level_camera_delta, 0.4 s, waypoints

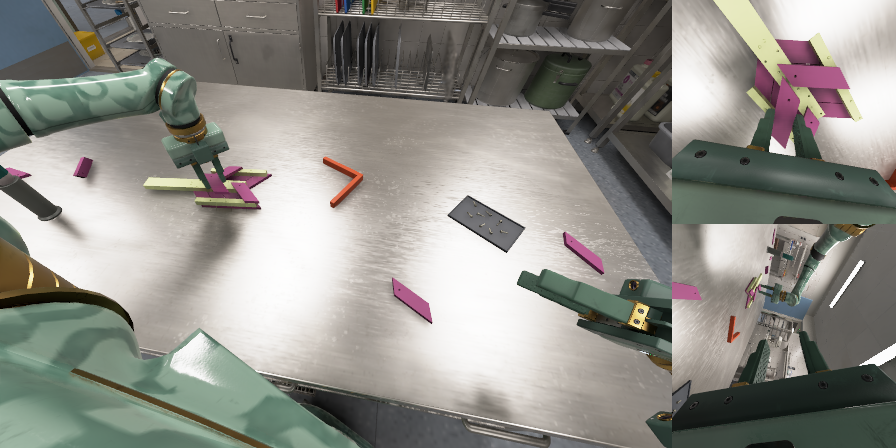R 238 278 132, -86 0 51, -26 -87 -43, 42. L -291 419 462, 1 100 -2, 80 1 59, 27. Base. Head 31 52. Camera 485, 0 79 62, 100 0 0

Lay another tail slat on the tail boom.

R500500500500500500500 L486513502500500500473 E499500
